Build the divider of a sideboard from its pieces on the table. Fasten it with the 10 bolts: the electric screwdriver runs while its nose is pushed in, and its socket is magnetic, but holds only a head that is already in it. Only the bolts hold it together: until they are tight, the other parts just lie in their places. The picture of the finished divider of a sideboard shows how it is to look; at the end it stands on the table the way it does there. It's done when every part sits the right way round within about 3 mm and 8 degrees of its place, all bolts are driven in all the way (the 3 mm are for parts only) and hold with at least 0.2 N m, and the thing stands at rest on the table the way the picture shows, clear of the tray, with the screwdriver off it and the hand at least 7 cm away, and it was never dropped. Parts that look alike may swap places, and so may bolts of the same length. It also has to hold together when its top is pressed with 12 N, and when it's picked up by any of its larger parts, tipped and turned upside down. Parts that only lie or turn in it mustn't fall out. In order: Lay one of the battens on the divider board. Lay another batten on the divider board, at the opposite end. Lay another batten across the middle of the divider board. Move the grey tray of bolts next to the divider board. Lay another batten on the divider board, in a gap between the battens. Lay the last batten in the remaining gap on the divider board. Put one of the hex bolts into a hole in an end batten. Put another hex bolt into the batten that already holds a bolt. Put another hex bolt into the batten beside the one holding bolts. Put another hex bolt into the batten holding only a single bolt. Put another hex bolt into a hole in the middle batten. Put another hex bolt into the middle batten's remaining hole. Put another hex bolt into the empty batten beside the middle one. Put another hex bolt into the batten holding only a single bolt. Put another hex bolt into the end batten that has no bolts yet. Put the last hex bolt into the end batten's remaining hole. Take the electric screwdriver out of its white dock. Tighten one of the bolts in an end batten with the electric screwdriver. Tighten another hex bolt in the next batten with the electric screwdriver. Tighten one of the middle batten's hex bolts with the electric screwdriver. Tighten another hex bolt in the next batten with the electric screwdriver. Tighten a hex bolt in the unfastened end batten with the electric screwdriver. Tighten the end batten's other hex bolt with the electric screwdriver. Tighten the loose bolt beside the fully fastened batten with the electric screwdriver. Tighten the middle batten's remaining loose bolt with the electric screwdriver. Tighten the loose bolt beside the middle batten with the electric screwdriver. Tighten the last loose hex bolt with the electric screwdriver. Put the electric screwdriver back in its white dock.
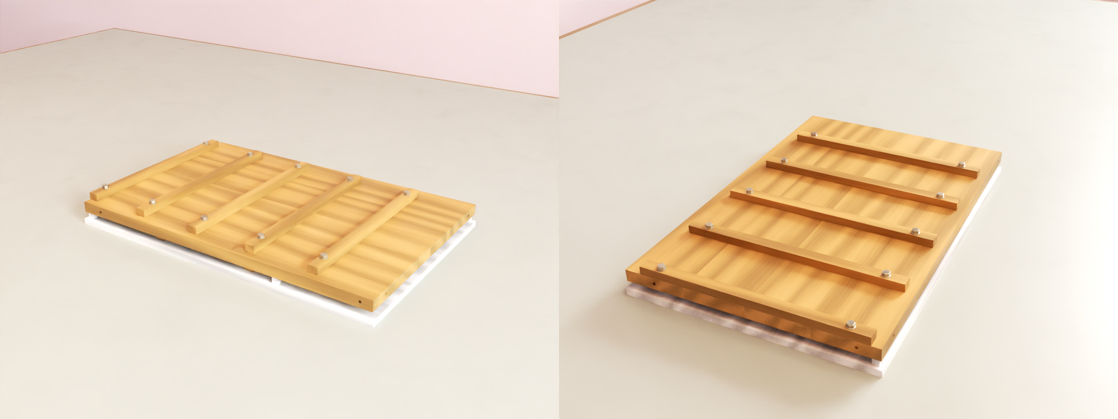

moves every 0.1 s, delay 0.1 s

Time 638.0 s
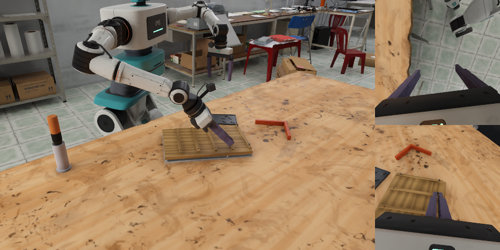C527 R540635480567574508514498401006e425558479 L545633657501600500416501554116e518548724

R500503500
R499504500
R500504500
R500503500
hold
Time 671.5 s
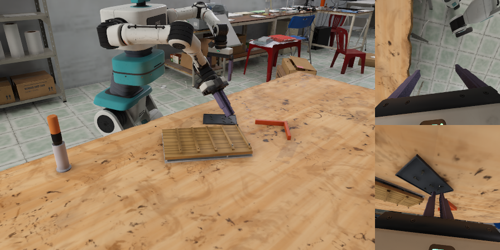C527 R549640549547571448574500567013e495549527 L545633657501600500416501554116e518549725

R499506500
R499505501
R500503501
R500502500
R500501500
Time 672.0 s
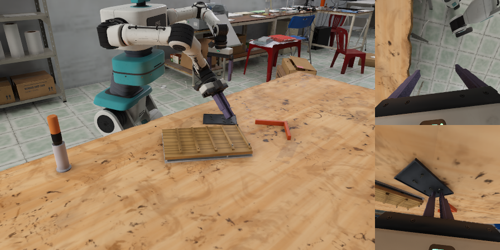C527 R549642550547571448574500567013e495551527 L545633657501600500416501554116e518549725

hold
R500500500500500500487
hold
hold
hold
hold
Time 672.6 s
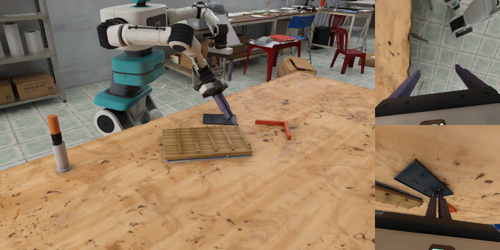C527 R549643550547571448574500567007e495551527 L545633657501600500416501554116e518549725

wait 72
R500499500
R501497500
R500494500
R499488500
R499483500501501499500
R498479498504504497500
